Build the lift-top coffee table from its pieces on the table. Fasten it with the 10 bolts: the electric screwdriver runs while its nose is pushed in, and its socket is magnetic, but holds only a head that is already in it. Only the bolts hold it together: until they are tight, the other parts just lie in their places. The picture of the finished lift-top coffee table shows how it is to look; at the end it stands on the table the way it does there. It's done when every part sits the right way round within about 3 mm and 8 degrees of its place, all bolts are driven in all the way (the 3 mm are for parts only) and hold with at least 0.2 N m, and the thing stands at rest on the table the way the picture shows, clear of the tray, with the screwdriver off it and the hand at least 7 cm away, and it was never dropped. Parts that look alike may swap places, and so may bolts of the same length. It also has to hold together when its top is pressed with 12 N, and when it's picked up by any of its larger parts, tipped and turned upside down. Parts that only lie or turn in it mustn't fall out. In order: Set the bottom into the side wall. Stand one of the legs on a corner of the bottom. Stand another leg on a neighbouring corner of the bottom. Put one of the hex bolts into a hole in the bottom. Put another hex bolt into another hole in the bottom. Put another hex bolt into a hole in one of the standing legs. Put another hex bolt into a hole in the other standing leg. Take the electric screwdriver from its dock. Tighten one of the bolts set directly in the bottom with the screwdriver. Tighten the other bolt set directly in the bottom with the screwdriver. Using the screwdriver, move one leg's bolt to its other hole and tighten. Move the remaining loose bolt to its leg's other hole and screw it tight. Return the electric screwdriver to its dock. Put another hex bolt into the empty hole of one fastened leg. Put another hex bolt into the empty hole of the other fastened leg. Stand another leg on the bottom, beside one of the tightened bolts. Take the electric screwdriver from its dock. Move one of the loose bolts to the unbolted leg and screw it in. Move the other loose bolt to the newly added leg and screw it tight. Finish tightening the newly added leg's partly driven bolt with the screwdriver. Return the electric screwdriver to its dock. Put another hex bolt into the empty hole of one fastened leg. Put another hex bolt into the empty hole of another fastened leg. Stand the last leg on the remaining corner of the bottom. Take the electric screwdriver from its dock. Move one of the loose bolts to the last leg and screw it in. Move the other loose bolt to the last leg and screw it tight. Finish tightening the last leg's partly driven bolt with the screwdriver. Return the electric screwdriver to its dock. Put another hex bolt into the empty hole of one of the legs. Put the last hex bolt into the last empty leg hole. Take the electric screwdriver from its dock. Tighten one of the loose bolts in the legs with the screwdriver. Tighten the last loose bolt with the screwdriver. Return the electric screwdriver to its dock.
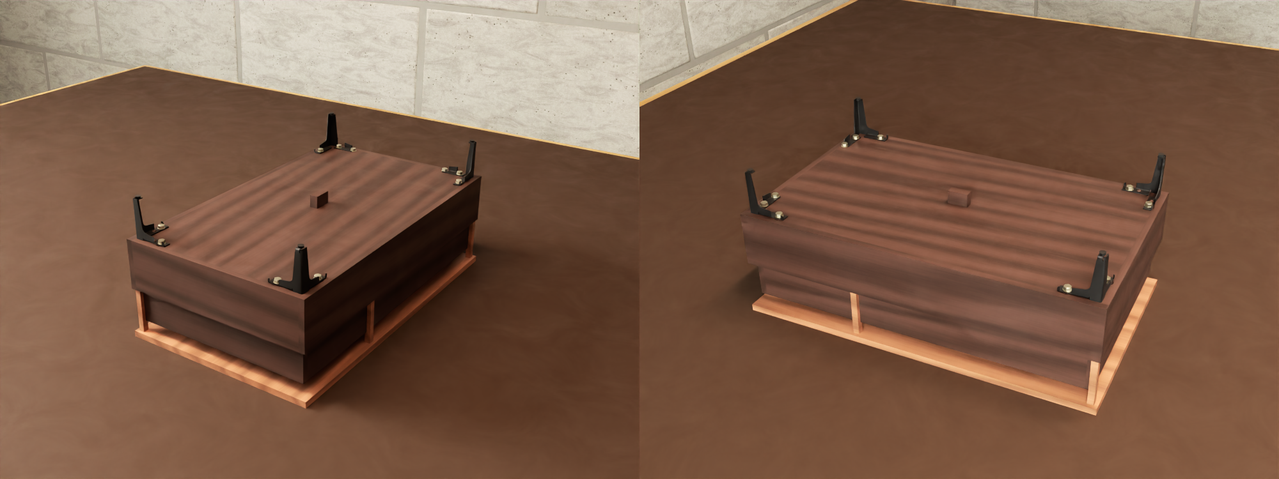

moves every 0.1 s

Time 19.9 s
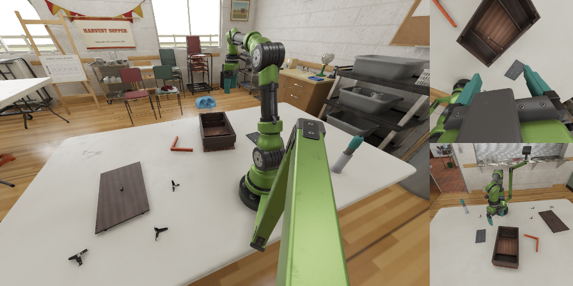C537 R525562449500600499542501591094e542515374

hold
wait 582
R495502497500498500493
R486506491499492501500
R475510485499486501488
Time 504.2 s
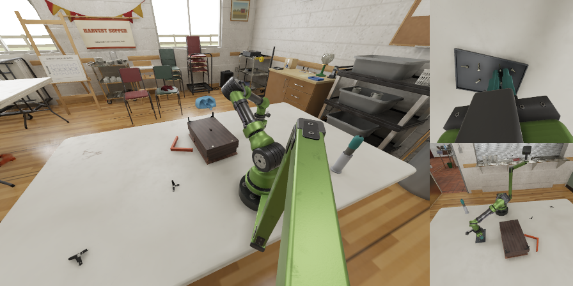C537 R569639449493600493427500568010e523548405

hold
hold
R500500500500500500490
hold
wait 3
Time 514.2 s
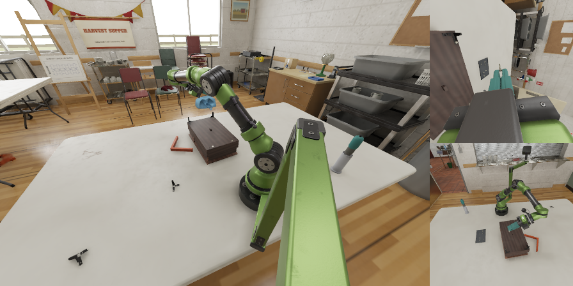C537 R502570457579548538536414536006e504532374

R477504501485473486500
R477506501486473485500
R477508501486473484500
R476510500487473482500
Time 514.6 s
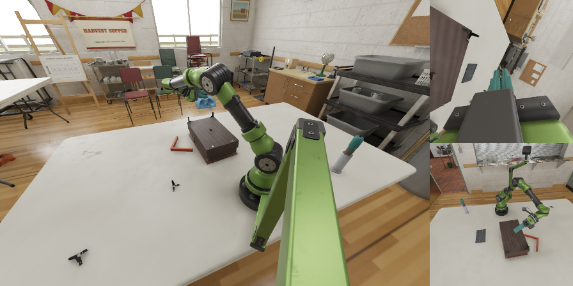C537 R492572457570542558496421562006e504529369

R474512499489474482500e502496494
R474513500490474481500
R475513501490474480500
R475515499490474480500
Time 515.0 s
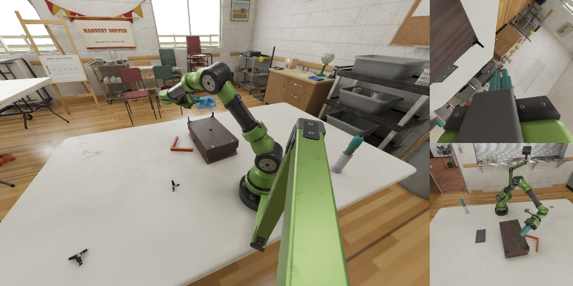C537 R480579457551534579445443561006e505528366

R475519498492474479500
R475523498495474478500
R474527497496475477500
R473529496497475477500
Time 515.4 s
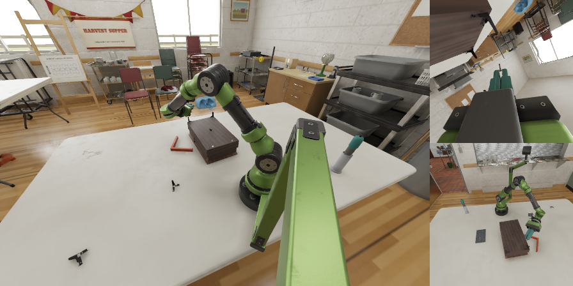C537 R470588456532529590414468540006e503528364

R474531497498476477500
R476532498498477479500
R482531498498483484500
R491529498499491492500
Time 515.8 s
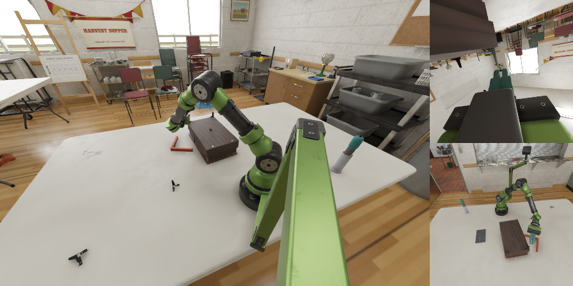C537 R460601455510525596401498511006e498533363

R497522499
R500511500
hold
hold
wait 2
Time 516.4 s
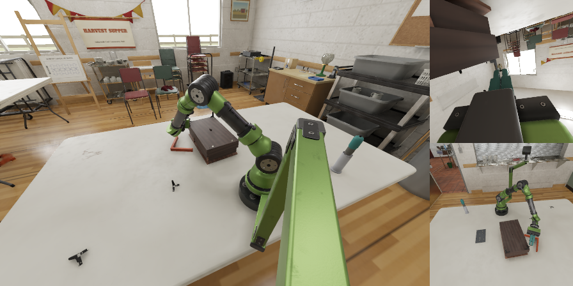C537 R459607455508525596400500508006e495536364

hold
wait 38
R505500499499500499500
R513501499
R515503499
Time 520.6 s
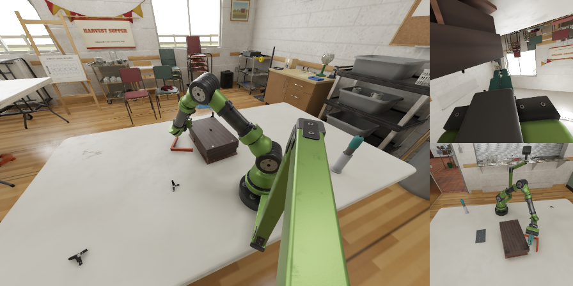C537 R463607455508526596400501508006e496535364

R512505499500501500500
R507504500
R503502500
hold
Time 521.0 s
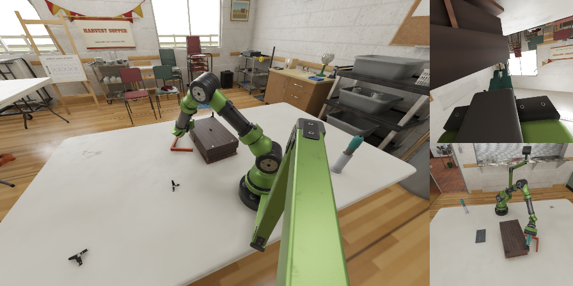C537 R465609454509526596400501509006e496534364

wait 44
R500501500
R500502500
R500503500
R500503500
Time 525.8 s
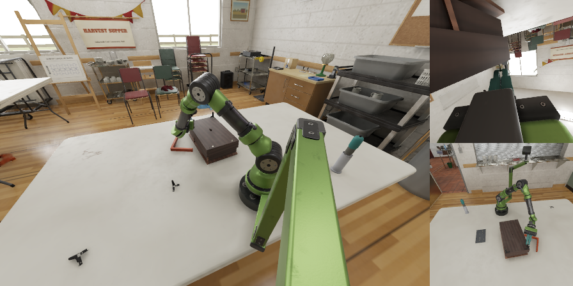C537 R465609454509526596400501509006e496535364

R500503500
R500503500
R500503500
R500503500
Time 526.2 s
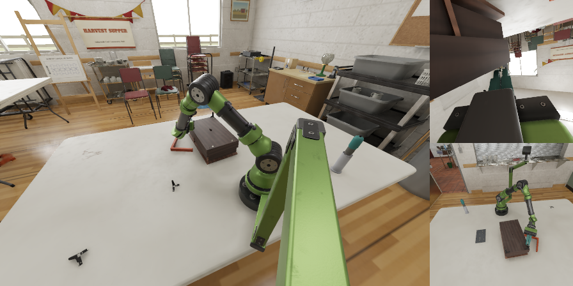C537 R465611454509526596400501509006e495536364

R500503500
R500502500
hold
hold
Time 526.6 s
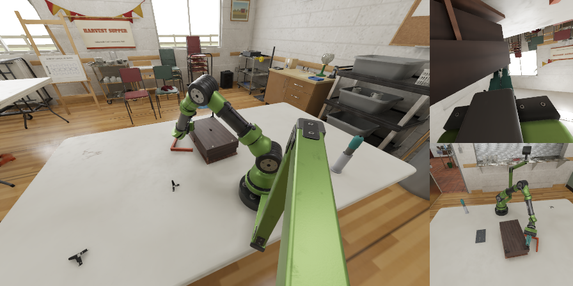C537 R465612454509526596400501509006e495536364

hold
hold
Re493503488
hold
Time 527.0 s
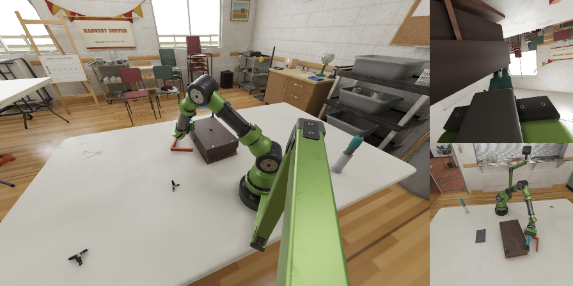C537 R465612454509526596400501509006e494537363

hold
R500500500500500500514
R500500500500500500504
hold
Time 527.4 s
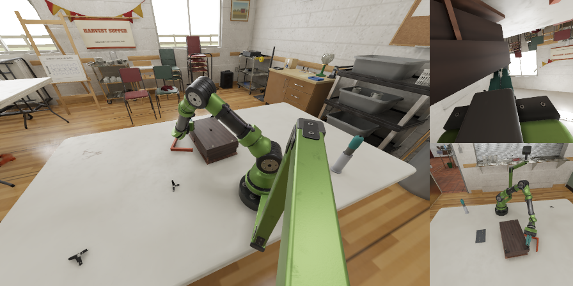C537 R465612454509526596400501509006e493537361

hold
hold
hold
hold
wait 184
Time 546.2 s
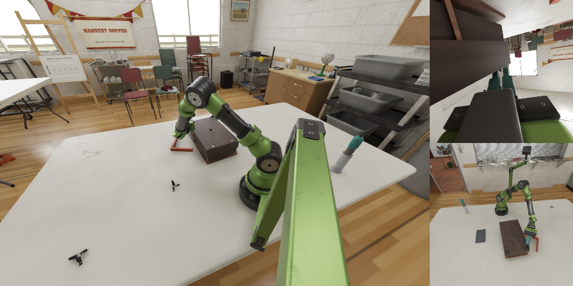C537 R465612454509526596400501509010e493537361

R500498498
R500495495
R501489494
R502482495500501501500
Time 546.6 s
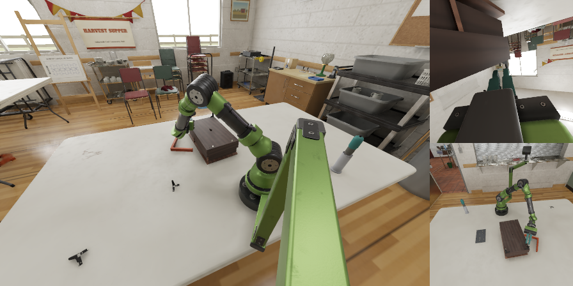C537 R465608452509526596400501509010e495535360

R509477498502503505504
R522474501506507510500
R534471503508510515511
R540469502509512518500
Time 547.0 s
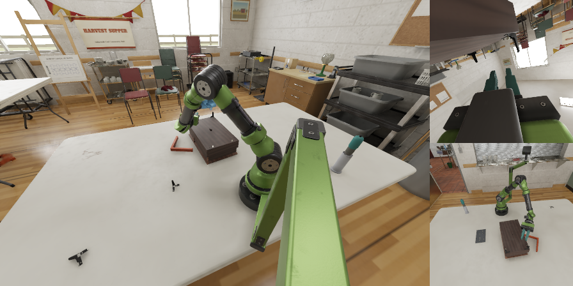C537 R476596453516520597403482519021e501528358

R544469501510513519500
R546471499511513520500
R549473499511513520504
R550475498511514520500
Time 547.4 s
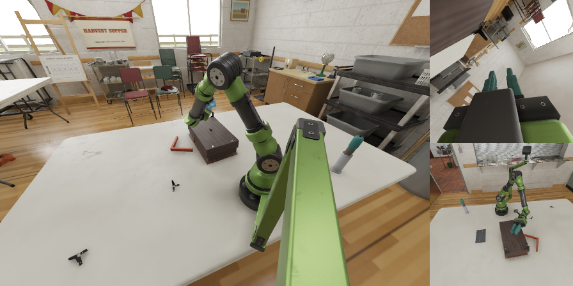C537 R494585452528512595416455530025e510521356

R551477497512514521507
R551478496512514521500
R552480495512514521500
R552482494512515520500
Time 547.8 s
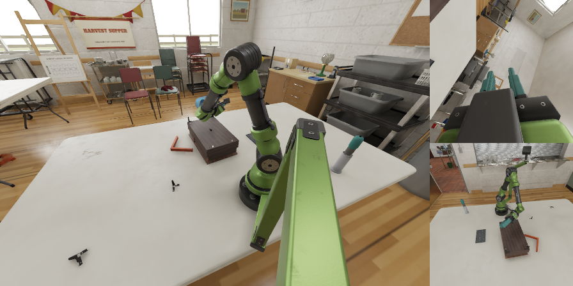C537 R519575450546507589446423534032e521515355

R553483492512515520512
R552484489513515521500
R551486488513515521500
R552487487513515520500
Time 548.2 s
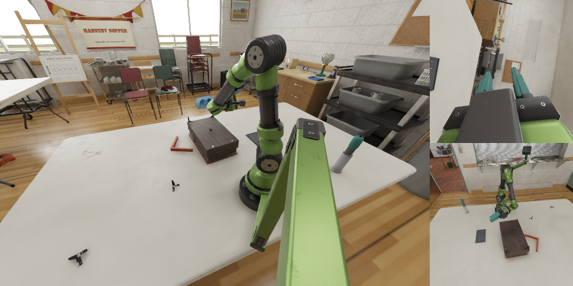C537 R541568445562508578479406526044e534511353

R552489486513515520504
R551491485513516520500
R551493484513516520507
R551494483513516520500
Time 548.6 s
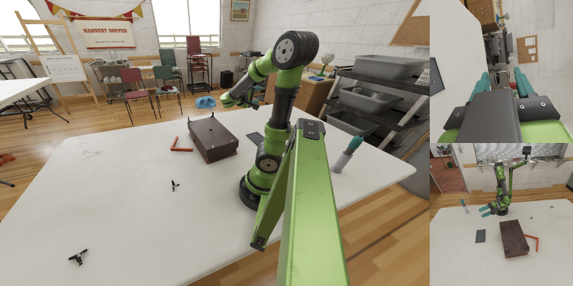C537 R564564439576515564513401507055e550509349

R550495481513517520500
R549497478514517520500
R548499476514517519511
R548500476513518519500e539509481
